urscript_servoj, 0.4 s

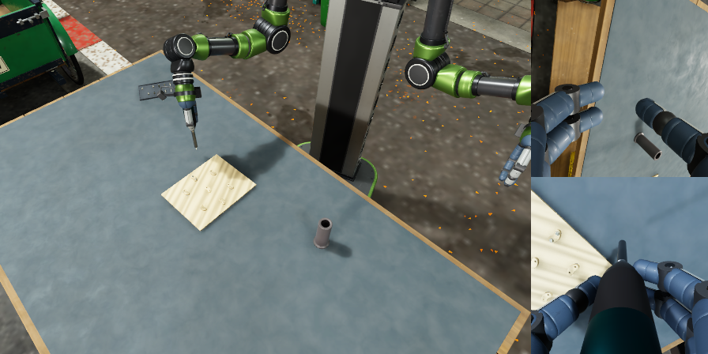R joints 27 4 105 35 -87 124, 498 -360 161, 1 1 -100, -83 -55 -2, 20, tips 0 -20 145, 12 19 146, -12 17 146. L joints 68 1 112 70 -86 114, 400 542 257, 54 -8 -84, 82 -15 55, 26, tips 0 22 146, 12 -21 147, -12 -21 147. Torso joints 698. Base. Camera 1194 251 992, -56 -28 -78, -44 90 0
servoj([0.4723, 0.0660, 1.8351, 0.6114, -1.5158, 2.1708]) # right
rq_move(214) # right
set_thumb([0.000, -0.020, 0.145]) # right
set_index([0.012, 0.019, 0.146]) # right
set_middle([-0.012, 0.017, 0.146]) # right
servoj([1.1921, 0.0231, 1.9495, 1.2222, -1.4994, 1.9959]) # left
rq_move(203) # left
set_thumb([0.000, 0.022, 0.146]) # left
set_index([0.012, -0.021, 0.147]) # left
set_middle([-0.012, -0.021, 0.147]) # left
set_torso([0.698])
set_base([0.000, 0.000, 0.0000])

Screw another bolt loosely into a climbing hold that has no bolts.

servoj([0.2132, 0.0714, 1.8168, 0.4821, -1.3446, 2.4293]) # right
rq_move(244) # right
set_thumb([0.000, 0.001, 0.137]) # right
set_index([0.012, 0.001, 0.138]) # right
set_middle([-0.012, 0.000, 0.139]) # right
set_index([0.012, -0.020, 0.147]) # left
set_base([0.000, 0.000, -0.0001])
